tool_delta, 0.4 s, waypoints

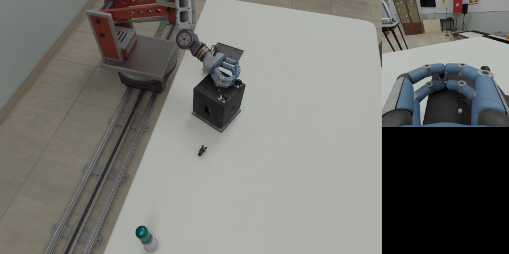R 173 800 729, 74 26 -61, -64 -1 -77, 0, tips 18 -7 130, 18 7 130, -18 9 131, -18 -9 131. Base. Camera 1001, 0 84 54, 100 0 0

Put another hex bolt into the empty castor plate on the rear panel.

R498499501500500500501t500500500i500499500m500497498r500503499
